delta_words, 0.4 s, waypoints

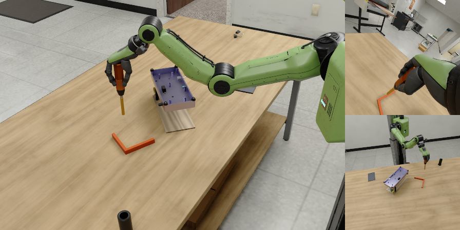R -203 612 1060, -8 100 -4, -96 -6 28, 19, tips 14 30 124, 24 62 125, 6 67 125, -10 43 56. Base. Camera 937, -2 58 81, 100 4 0

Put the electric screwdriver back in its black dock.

R left 6 up 2 near 20 tipnear 1 ccw 2 close 15t502529488i499490497m500480491r500499501 B500500637
